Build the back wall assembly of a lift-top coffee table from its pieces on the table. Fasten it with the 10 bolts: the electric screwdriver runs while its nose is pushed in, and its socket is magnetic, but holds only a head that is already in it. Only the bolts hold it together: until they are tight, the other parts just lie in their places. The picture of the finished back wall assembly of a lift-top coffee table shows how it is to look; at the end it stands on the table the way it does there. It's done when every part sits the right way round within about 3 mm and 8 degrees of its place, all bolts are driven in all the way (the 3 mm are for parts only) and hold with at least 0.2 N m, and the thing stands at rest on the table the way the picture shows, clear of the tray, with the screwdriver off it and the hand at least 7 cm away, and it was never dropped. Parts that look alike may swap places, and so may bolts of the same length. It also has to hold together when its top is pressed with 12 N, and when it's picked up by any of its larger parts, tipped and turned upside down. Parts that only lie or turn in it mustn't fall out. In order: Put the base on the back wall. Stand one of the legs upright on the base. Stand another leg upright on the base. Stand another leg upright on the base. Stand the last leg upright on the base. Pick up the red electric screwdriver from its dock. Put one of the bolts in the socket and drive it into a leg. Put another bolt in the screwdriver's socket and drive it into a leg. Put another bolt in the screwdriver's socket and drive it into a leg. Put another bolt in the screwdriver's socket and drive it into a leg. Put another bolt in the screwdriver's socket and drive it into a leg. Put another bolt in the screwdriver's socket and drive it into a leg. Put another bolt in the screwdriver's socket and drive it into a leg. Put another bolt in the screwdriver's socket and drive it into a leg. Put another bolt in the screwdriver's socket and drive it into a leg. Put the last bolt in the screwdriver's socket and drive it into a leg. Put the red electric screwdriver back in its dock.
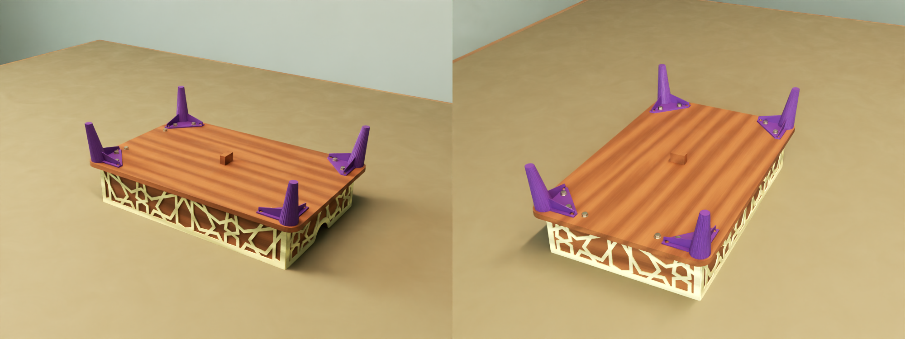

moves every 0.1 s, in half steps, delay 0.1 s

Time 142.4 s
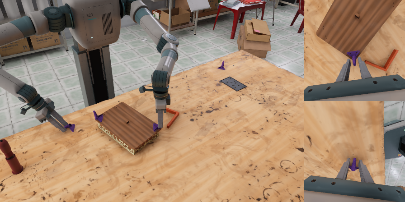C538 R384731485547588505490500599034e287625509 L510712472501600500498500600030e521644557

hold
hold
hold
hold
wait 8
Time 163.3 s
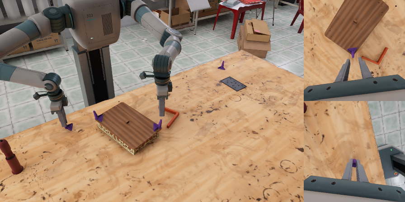C538 R385723485500600501486499599014e304632493 L512694475502600501497499600034e525636558

R577428469499470502500 L565504599500484500500
R599448458500462500500 L574506608499482502500
R614466451500454500500e608502439 L577504613499480502500e597508600
R619474448500450500500 L579506617500480503500
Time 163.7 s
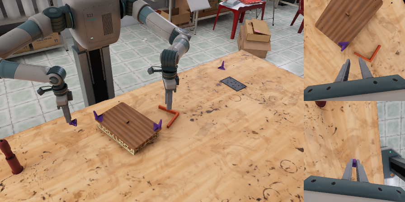C538 R396712480499600500472499596014e311630489 L522695488502600500489500599034e538640569

R622478448498448499500 L578506621502480501500
R622478447498448499500 L578508624502480501504
R620478446498448499500 L578510624502478501500
R620476446498450499500 L579510624502478501500
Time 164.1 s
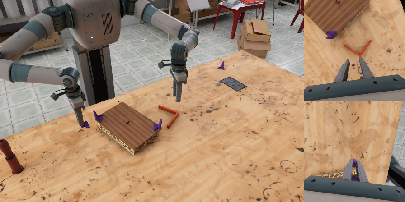C538 R414709471499600501447499585014e328631480 L534696506502600500478501598038e552641586

R618474445497450500500 L578508624502478501500
R618474445497450500500 L578506624502480501500
R620472443498448499500e630486476 L577506623502480501500
R620474443498448499500 L577506620500480500500
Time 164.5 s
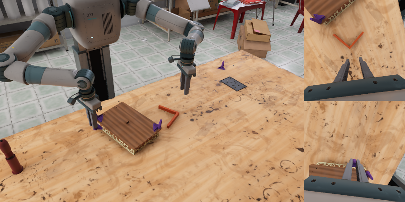C538 R432706462499600501427499568014e346631475 L546697524501600500468500595038e562643605

R618474445498448499500 L576508617500480500500
R617474447498448499500 L577506616500480500500
R617474447498450499500 L577506616502480501500
R618474445498450499500 L579506617502480501505
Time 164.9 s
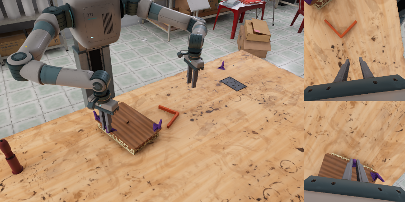C538 R450702454499600501411499546014e365628472 L558699542501600500458501591038e568643624

R620476443498450499500 L579504617502480501500
R618480445497450500500 L581506618500480500500
R606494448497452500500 L578504618500478500500
R590510456497456500500 L577506620500478500500
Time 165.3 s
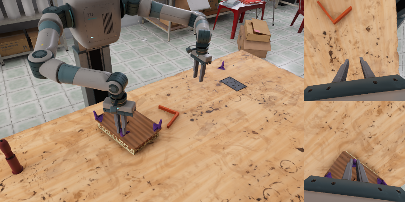C538 R468699445499600501402499521014e386626474 L570700559501600500448500586043e571641642

R561532467497462498500 L575506622500480500500
R536546480497470498500 L573508622500480500500
R514542488497480498500 L572506619500480500500
R504526495 L575502616500480500500
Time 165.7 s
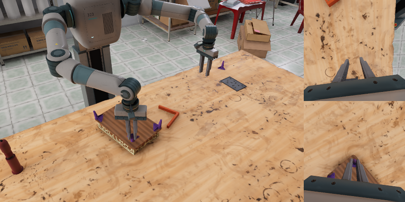C538 R478704440499600500400499501014e402628478 L582702577500600500439500579043e571637660

L576502614500480500500
R499502502500498500500 L580506615500480500505
L579508617500478500500
L581508618500478500500
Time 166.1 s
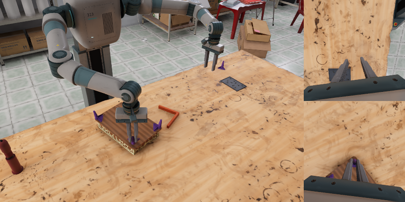C538 R479706440499600500400499498014e404629479 L594703595500600500431500573048e569632675

L579506620501478498500
L579506620501480498500
L579506617501480498500
L579508617501480498500
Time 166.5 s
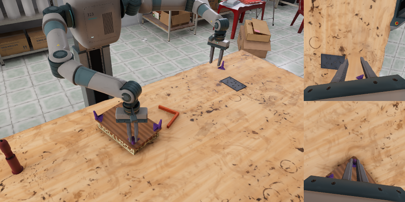C538 R479706440499600500400499498014e404629479 L607704612500600500423500564048e566627686

L577508616500480500500
L576506617500480500500
L575504619500480500500
L573506618500480497504
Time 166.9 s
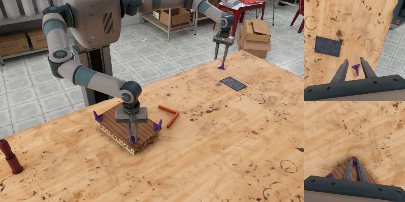C538 R479706440499600500400499498014e404629479 L619706630499600500417499556048e563623693

L566516607500480497500
L557528593501482498497
L541542567501484498500
L524550541501488498500
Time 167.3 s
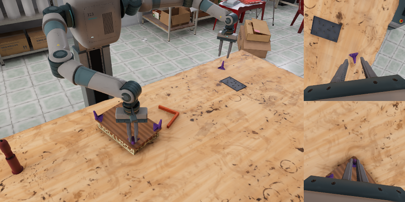C538 R479706440499600500400499498014e404629479 L629709646499600499412500547049e562621696

L512540520
hold
hold
hold
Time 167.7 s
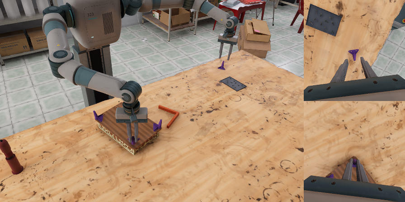C538 R479706440499600500400499498014e404629479 L632715649500600500410500544049e562623694

hold
L497498500
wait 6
R497500500
R497508500498500499500
R496516502497500498500
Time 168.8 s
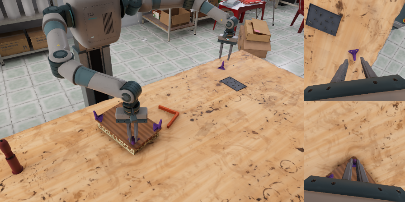C538 R479706440499600500400499498014e404629479 L632715649500600500410500544049e562623694

R496522502496500499500
R496522499
hold
R498508499498500499500
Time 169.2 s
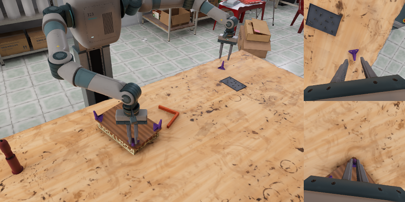C538 R479709440499600498400499498014e403631479 L632715649500600500410500544049e562623694

hold
hold
hold
hold
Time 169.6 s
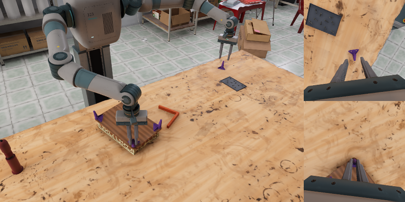C538 R479710439500600498400500498014e403632479 L632715649500600500410500544049e562623694

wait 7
R497498500
R498502499502500501500
hold
R498504499
R500502500
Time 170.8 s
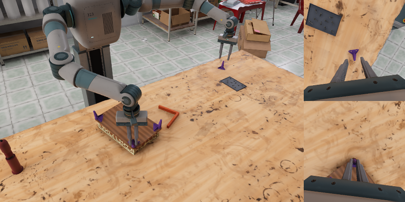C538 R479711439499600498400499498014e404632479 L632715649500600500410500544049e562623694

R498502499
R497502500
R494502501
hold
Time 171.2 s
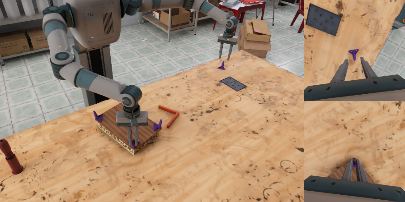C538 R479711439499600499400499498014e405632480 L632715649500600500410500544049e562623694

R494502501
hold
R500500500
R502500501
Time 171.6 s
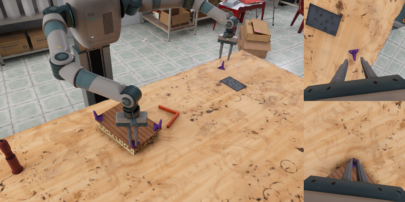C538 R479711439499600498400499498014e404632480 L632715649500600500410500544049e562623694

hold
R500502500
R497502500
hold
hold
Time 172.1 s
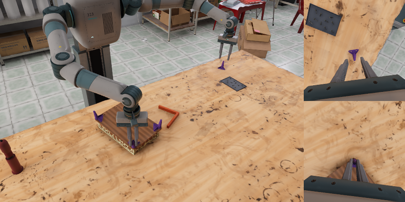C538 R479711439499600499400499497014e405632480 L632715649500600500410500544049e562623694

hold
hold
hold
R499502502
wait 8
R499502502501502498516
hold
hold
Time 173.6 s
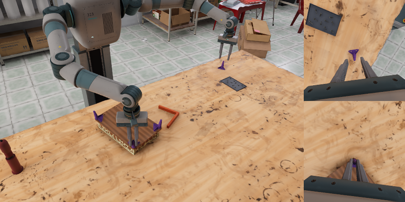C538 R479711439499600498400499498019e405632480 L632715649500600500410500544049e562623694

R497498500500500500500
hold
hold
hold
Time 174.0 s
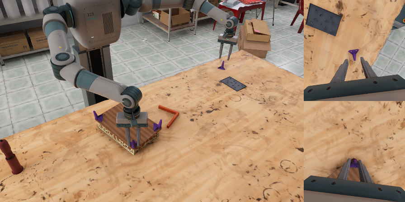C538 R479712439499600499400499498030e405633480 L632715649500600500410500544049e562623694

hold
hold
hold
R496498502
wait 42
L497506500500498500486
L497524500
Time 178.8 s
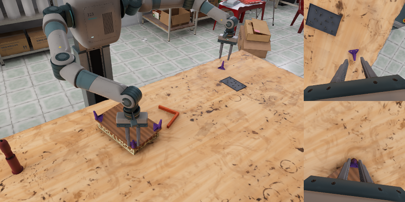C538 R479712439499600499400499498030e405633480 L632715649500600500410500544049e562623694

L494540501500498500496
L496546502
L496544502
L497542500
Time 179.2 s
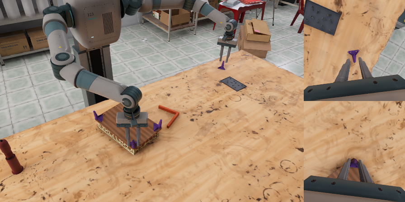C538 R479712439499600499400499498030e405633480 L631721649500600500410500543034e563625693

L496536499
hold
hold
hold
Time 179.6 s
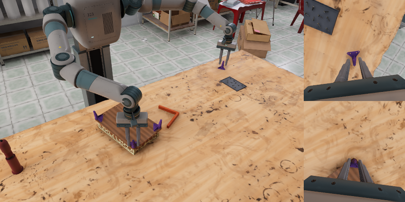C538 R479712439499600499400499498030e405633480 L631727649500600500410500543034e563628692

hold
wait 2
L497498500500500500466
hold
hold
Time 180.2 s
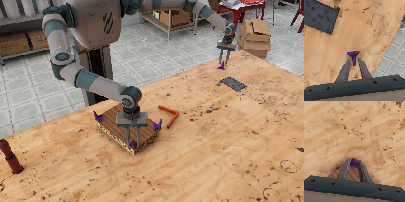C538 R479712439499600499400499498030e405633480 L631727649500600500410500543016e563628692

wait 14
R497488500 L497486500
R497466500 L497460500
R497442500 L488434493498498499500
R496424502 L469416478
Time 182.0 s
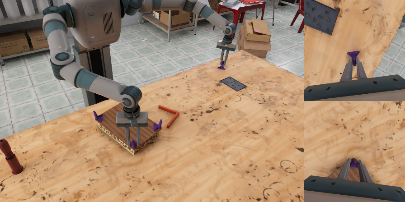C538 R479711439499600499400499498030e405632480 L631726649500600500410500543014e563627692

R496418502 L441420459500496500500
R496420502 L414440441500494500500
R499436502 L398460426499492502500
R497458500 L388476419499492502500
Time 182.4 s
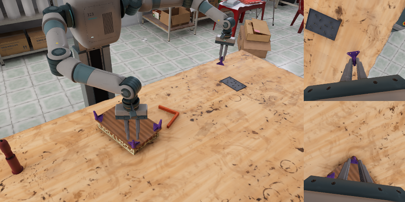C538 R479700439499600499400499498030e403626478 L625714644501600500409501541014e561621697

L385482416499492502500
R497490500 L384486418499492502500
L386486419499492502500
L386488419499492502500
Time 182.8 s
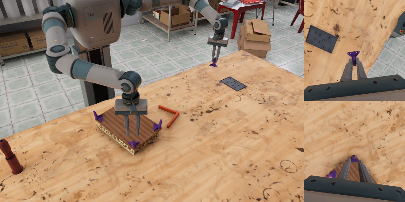C538 R479695439499600499400499498030e403623478 L608711632501600500407501537014e560619699

L386490419499492502500
L384488418500490503500
L383488419
L381486418500492500500e520532458
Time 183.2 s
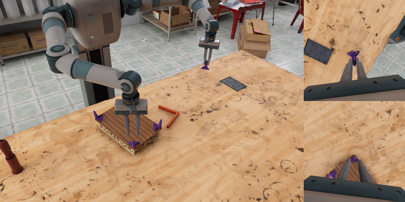C538 R479695439499600499400499498030e403623478 L591710620500600500406500533014e561620697

L381488418500492500500
L384490418500490500500
L386490419
L388490419499492502500
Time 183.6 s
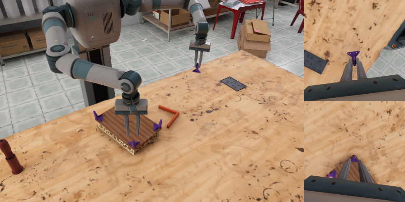C538 R479694439499600499400499498030e404623478 L574709607500600500404500529014e564625691

L388488419499492502500
L386486419500490500500e525552406
L383486419500490500500
L382486421500492500500
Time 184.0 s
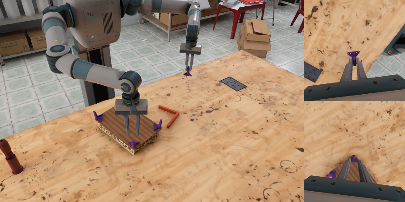C538 R479695439499600499400499498030e404623478 L557707595500600500403500524014e567633679

L383486419500492500500
L384486421500492500500
L386486419500492500500
L386488419500492500500
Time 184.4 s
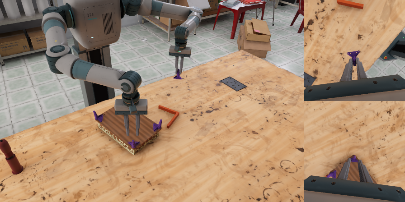C538 R479695439499600499400499498030e403623478 L540706582500600500402500520014e570641662

L387490417500492500500
L387490417500492500500e481542348
L387490417500492500500e480518346
L388488416499492502500e479492344
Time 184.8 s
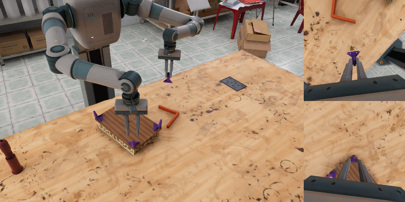C538 R479695439499600499400499498030e403623478 L523704570500600500401500516014e569650640

L387488417499492502500e476478345
L388486419499492502500
L388484419500490500500e460468350
L388482419500490500500
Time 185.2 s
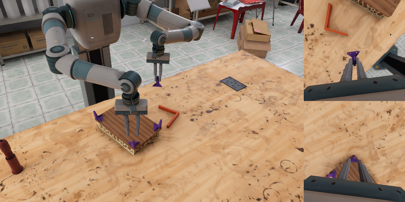C538 R479695439499600499400499498030e403624478 L507703557500600500401500511014e565648617

L388482419500492500500e441476358
L387484420499492502500e433476365
L386486422499492502500e429466369
L386486419497492500500
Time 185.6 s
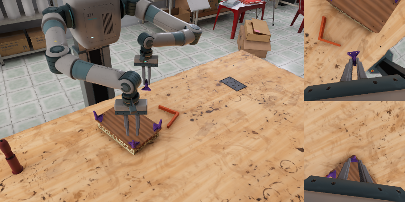C538 R479695439499600499400499498030e403623478 L490701545500600501400500507014e557645595

L386488419498492499500
L384488418499492502500
L388494423499492502500
L399508432499492502500
